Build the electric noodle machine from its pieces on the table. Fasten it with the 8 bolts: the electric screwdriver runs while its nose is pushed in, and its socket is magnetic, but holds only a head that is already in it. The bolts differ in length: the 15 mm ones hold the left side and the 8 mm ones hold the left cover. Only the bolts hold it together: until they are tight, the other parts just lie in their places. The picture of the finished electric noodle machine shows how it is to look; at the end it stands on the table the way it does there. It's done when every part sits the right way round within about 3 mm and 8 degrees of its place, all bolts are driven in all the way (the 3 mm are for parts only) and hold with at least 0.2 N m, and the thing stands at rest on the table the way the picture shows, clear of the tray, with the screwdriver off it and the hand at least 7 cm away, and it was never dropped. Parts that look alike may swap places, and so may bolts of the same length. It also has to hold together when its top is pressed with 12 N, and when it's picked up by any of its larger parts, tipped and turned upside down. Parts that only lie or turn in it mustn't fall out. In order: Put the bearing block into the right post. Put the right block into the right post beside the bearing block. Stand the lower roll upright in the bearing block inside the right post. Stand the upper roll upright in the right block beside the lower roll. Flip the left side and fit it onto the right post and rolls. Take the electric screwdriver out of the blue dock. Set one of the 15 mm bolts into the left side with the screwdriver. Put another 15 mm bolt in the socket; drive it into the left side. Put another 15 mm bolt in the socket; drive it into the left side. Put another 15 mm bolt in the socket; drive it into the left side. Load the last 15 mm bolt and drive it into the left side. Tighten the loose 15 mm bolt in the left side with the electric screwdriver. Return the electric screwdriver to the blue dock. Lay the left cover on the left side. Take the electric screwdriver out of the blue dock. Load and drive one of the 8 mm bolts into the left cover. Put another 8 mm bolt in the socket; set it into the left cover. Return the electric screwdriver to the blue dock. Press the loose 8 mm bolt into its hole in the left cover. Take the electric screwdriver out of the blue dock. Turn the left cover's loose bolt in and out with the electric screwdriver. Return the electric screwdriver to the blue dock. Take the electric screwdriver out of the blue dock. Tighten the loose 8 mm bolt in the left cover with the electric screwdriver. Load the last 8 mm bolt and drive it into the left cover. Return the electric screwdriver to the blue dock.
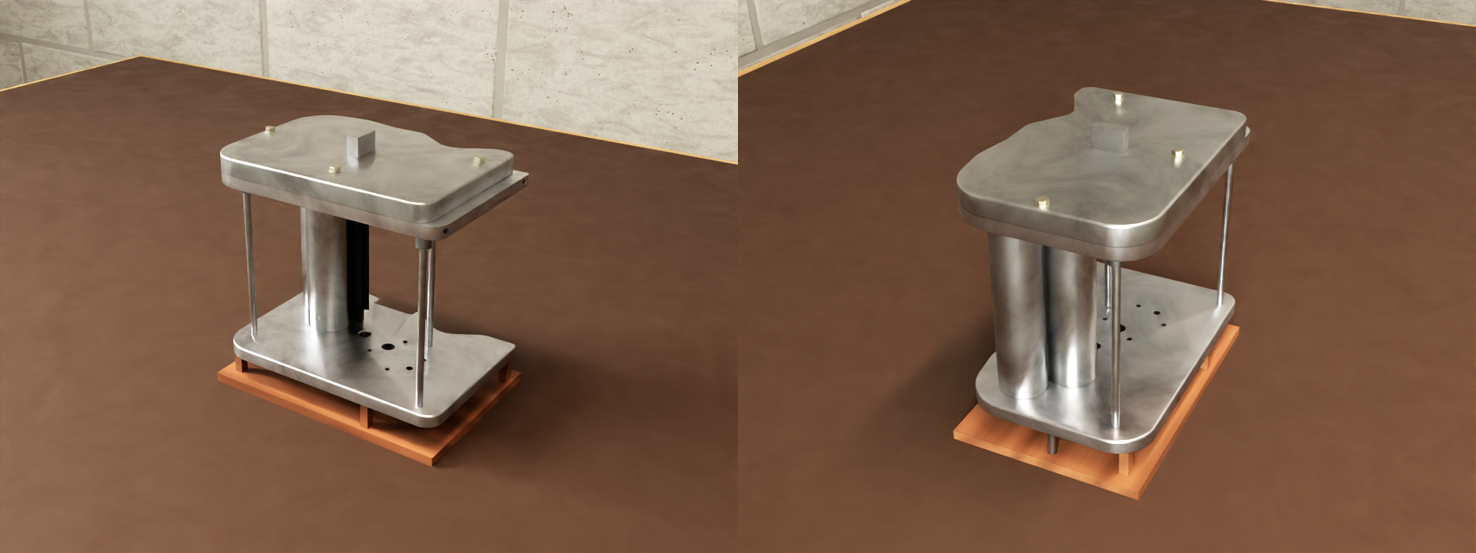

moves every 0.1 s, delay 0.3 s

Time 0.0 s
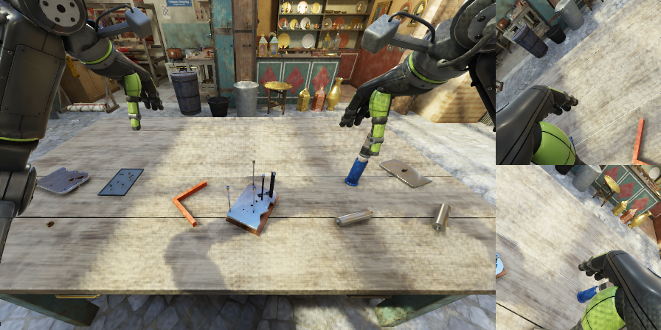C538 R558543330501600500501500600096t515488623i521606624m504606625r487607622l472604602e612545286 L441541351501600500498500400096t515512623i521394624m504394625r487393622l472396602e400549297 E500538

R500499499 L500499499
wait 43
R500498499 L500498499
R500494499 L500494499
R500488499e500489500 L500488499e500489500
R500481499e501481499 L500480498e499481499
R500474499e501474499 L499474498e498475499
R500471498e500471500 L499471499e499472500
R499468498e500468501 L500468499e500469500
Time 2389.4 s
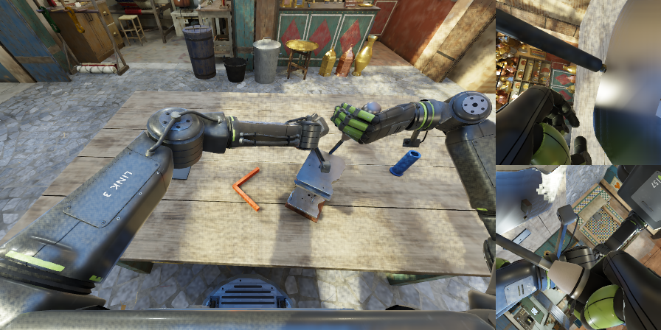C550 R554567340427505568435525428000t515542623i521549625m504545622r488547622l471550609e619586261 L552608370487579559413520454005t518467607i518439608m507456574r490460566l479461559e466556309 E500550

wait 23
Rl500499499
hold
hold
hold
hold
hold
hold
Rl501500500
hold
hold
hold
hold
hold
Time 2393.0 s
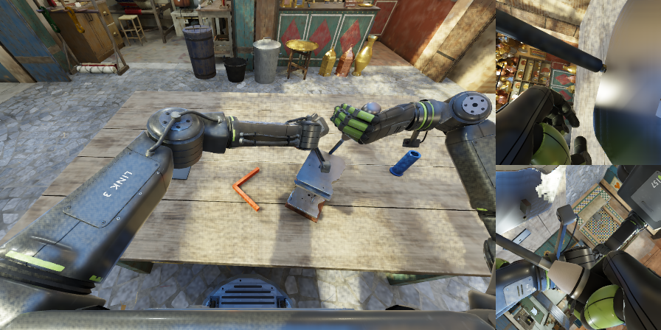C550 R554567340427505568435525428000t515542623i521549625m504545622r488547622l472550609e619586261 L552608370487579559413520454005t518467607i518439608m507456574r490460566l479461559e466556309 E500550

hold
hold
hold
hold
Rl499500500
hold
hold
Rl501500500
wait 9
R500498500
R500498501
hold
hold
hold
Rl501500500
hold
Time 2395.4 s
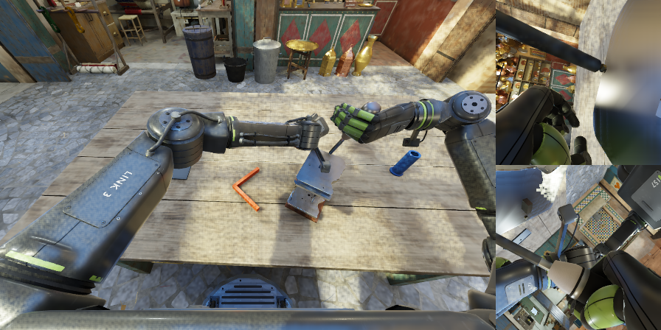C550 R554566341427505568435525428000t515542623i521549625m504545622r488547622l473551609e618586261 L552608370487579559413520454005t518467607i518439608m507456574r490460566l479461559e466556309 E500550

hold
hold
hold
hold
hold
hold
hold
hold
hold
Rt509524489
hold
hold
hold
Rl499500500
hold
hold
Rl501499500
hold
hold
hold
Rt508524489
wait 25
Rl501499500
hold
hold
hold
hold
hold
hold
hold
hold
hold
R500499499
hold
hold
R499499499
hold
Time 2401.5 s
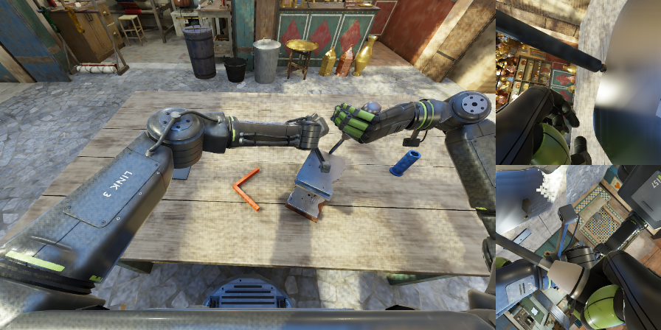C550 R554567341427505568435525428000t516542623i521549625m504545622r488547622l473550609e618586261 L552608370487579559413520454005t518467607i518439608m507456574r490460566l479461559e466556309 E500550

hold
R499498499l500499500
hold
hold
Rl501498499
hold
hold
hold
Rl500501500
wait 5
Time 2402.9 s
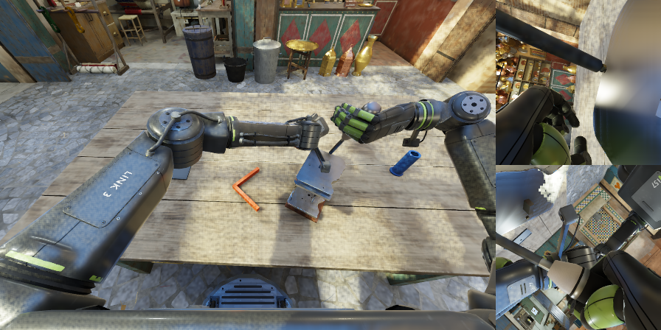C550 R555567341427505568435525428000t516542623i521549625m504545622r488547622l472550609e618586261 L552608370487579559413520454005t518467607i518439608m507456574r490460566l479461559e466556309 E500550

hold
hold
hold
Rl501500500
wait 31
Rl499500500
hold
hold
Rl501499500
Rl502499500
hold
hold
Rl500499500
L499499499
R499501499 L499501499
R499503499e499506501 L499503498
Rl501498499
L499500499
hold
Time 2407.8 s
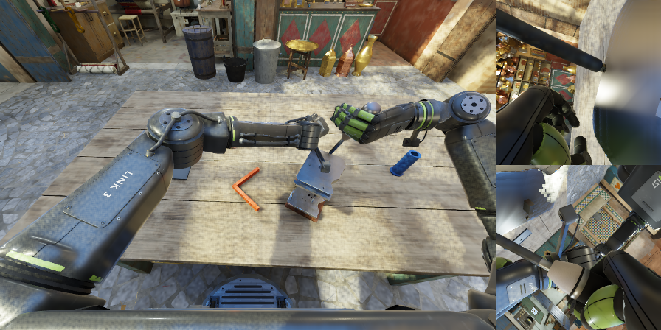C550 R555567341427505568435525428000t516542623i521549625m504545622r488547622l472550609e618586261 L552608370487579559413520454005t518467607i518439608m507456574r490460566l479461559e466556309 E500550

Rl501500500
hold
hold
hold
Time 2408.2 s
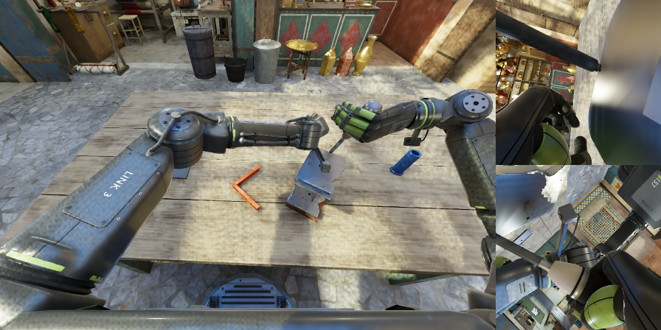C550 R554566344427505568435526429000t515542623i521549625m504545622r488547622l472549609e618586264 L552607373487579559413520455005t518467607i518439608m507456574r490460566l479461559e465555312 E500550

hold
hold
hold
hold
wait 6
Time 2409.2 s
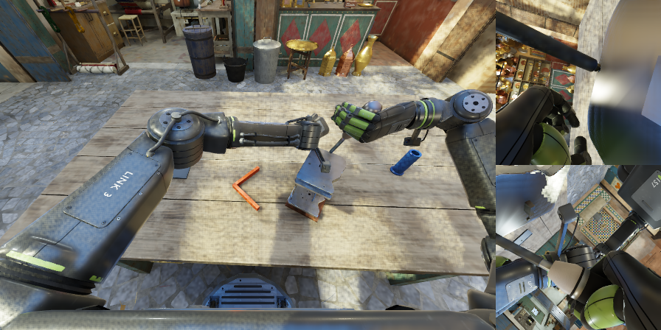C550 R554566344427505568435526429000t515542623i521549625m504545622r488547622l472549609e618586264 L552607373487579559413520455005t518467607i518439608m507456574r490460566l479461559e465555312 E500550

hold
hold
hold
hold
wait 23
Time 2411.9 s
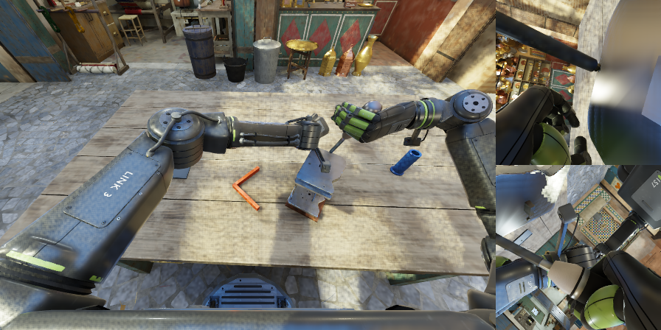C550 R554566344427505568435526429000t515542623i521549625m504545622r488547622l472549609e618586264 L552607373487579559413520455005t518467607i518439608m507456574r490460566l479461559e465555312 E500550

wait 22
Rt509524489
hold
hold
hold
hold
hold
hold
hold
hold
hold
hold
hold
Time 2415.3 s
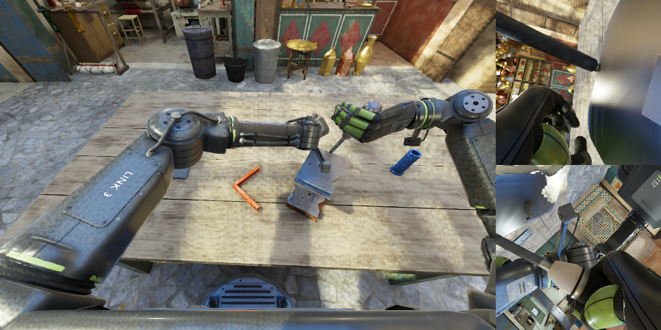C550 R554566344427505568435526429000t515542623i521549625m504545622r488547622l472549609e618586264 L552607373487579559413520455005t518467607i518439608m507456574r490460566l479461559e465555312 E500550

hold
hold
hold
hold
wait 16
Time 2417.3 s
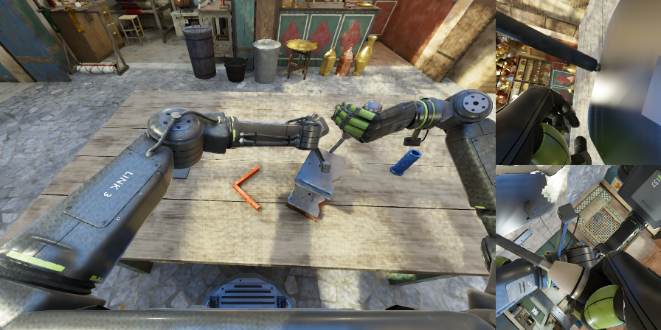C550 R554566344427505568435526429000t515542623i521549625m504545622r488547622l472549609e618586264 L552607373487579559413520455005t518467607i518439608m507456574r490460566l479461559e465555312 E500550

R498500499
R498500498
R498500498
R498499498
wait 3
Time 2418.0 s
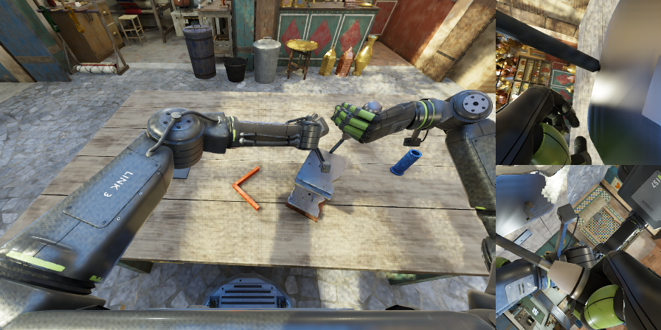C550 R554566343427505568435526429000t516542623i521549625m504545622r488547622l472549609e618586264 L552607373487579559413520455005t518467607i518439608m507456574r490460566l479461559e465555312 E500550

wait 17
Rl501500500
hold
hold
hold
hold
hold
hold
hold
hold
hold
hold
hold
Rl499500500
hold
Rl500499500
Rl502499500
hold
Rt508524489
hold
hold
hold
hold
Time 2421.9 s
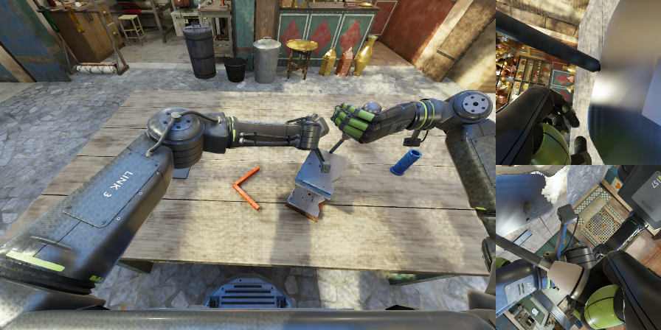C550 R554566343427505568435526429000t516542623i521549625m504545622r488547622l473550609e618586264 L552607373487579559413520455005t518467607i518439608m507456574r490460566l479461559e465555312 E500550

hold
hold
hold
hold
hold
hold
hold
hold
hold
hold
hold
hold
hold
hold
Rl500499499
hold
hold
R499498499l501500500
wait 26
Rl499500500
hold
hold
Rl501499500
Rl502499500
hold
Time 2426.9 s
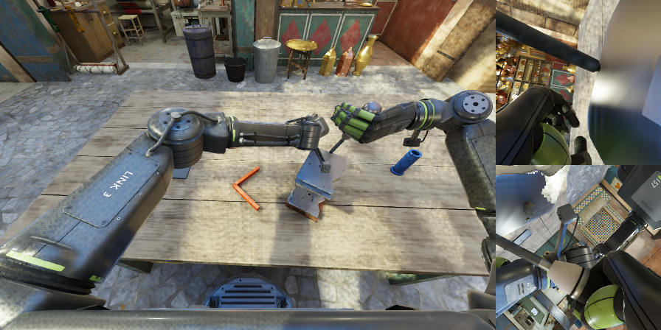C550 R554566343427505568435526429000t515542623i521549625m504545622r488547622l472550609e618586264 L552607373487579559413520455005t518467607i518439608m507456574r490460566l479461559e465555312 E500550

hold
hold
hold
hold
hold
hold
hold
Rl500499500
hold
hold
Rl501498499
hold
hold
Rl501500500
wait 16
R499499498l499500500
hold
Rl500499500
Rl502499500
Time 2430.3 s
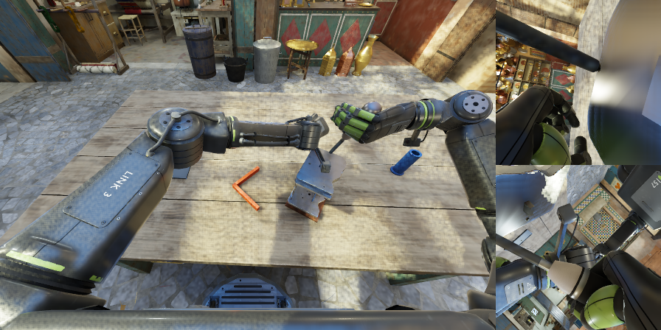C550 R554566343427505568435526429000t515542623i521549625m504545622r488547622l473550609e618586264 L552607373487579559413520455005t518467607i518439608m507456574r490460566l479461559e465555312 E500550

hold
hold
hold
hold
Rl500499499
hold
hold
Rl501500500
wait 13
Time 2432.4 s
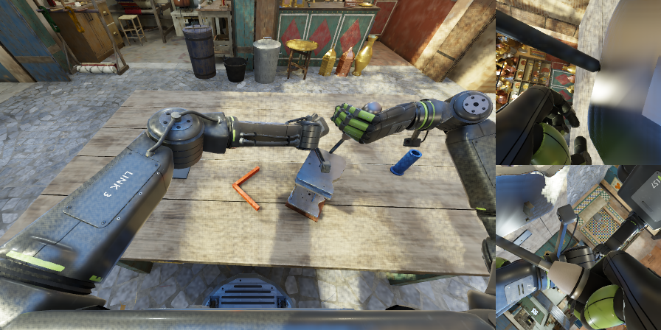C550 R554566343427505568435526429000t515542623i521549625m504545622r488547622l473550609e618586264 L552607373487579559413520455005t518467607i518439608m507456574r490460566l479461559e465555312 E500550

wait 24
Rt509524489
Rl499500500
hold
hold
Rl502499500
hold
hold
hold
Rl500499500
hold
hold
Rl501498499
Rt508524489
hold
Rl501500500
hold
hold
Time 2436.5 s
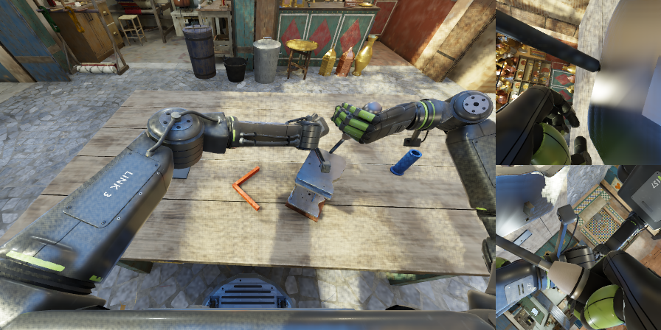C550 R554566343427505568435526429000t515542623i521549625m504545622r488547622l472550609e618586264 L552607373487579559413520455005t518467607i518439608m507456574r490460566l479461559e465555312 E500550

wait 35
R499499497500496498500
R498500496500490497500
R498500496500491497500
hold
hold
R499499499
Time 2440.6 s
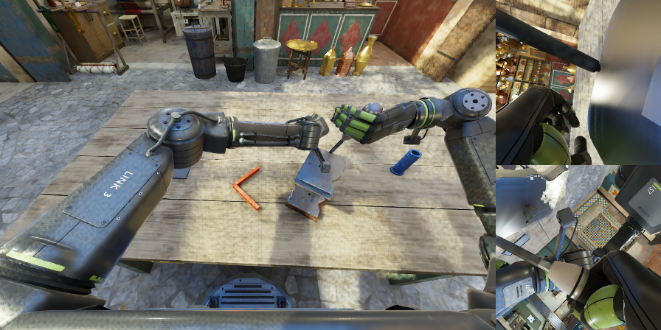C550 R554566342423506563440527424000t515542623i521549625m504545622r488547622l473550609e617586266 L552607373487579559413520455005t518467607i518439608m507456574r490460566l479461559e465555312 E500550

hold
hold
hold
hold
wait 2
